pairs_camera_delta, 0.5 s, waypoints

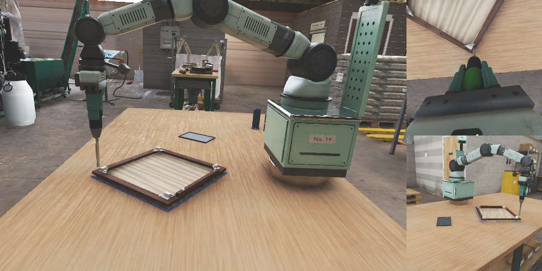R -311 -63 804, -5 96 29, 12 29 -95, 35. Camera 396, 5 -96 -29

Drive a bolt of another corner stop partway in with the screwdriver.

position x=+18 y=+10 z=+4 rotation rx=+0.1 ry=+0.0 rz=-0.1 grip=-10
